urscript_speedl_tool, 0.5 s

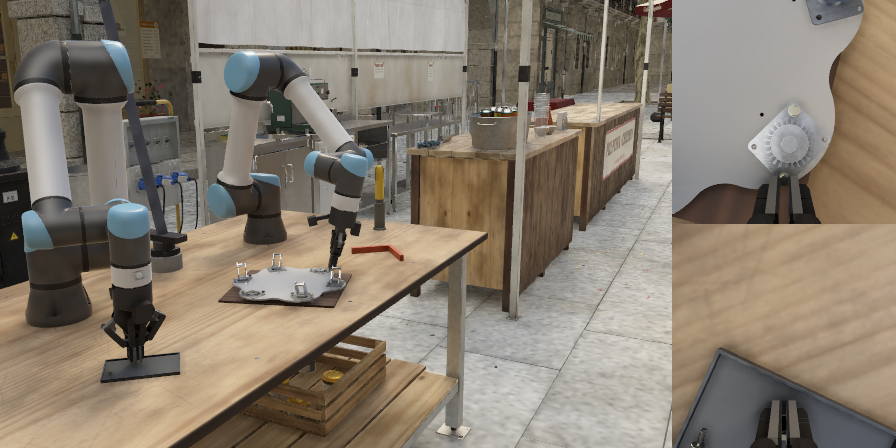R -411 546 1263, -6 100 7, 78 0 63, 3. L -16 525 1825, -22 97 -2, -8 0 100, 6. Camera 576, 0 23 97, 100 2 0

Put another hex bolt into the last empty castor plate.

speedl(in_tool([0.005, 0.000, -0.040, 0.00, 0.00, 0.00]), a=5) # right
rq_move(255) # right
speedl(in_tool([0.000, 0.000, 0.000, 0.00, 0.00, 0.00]), a=5) # left
rq_move(255) # left
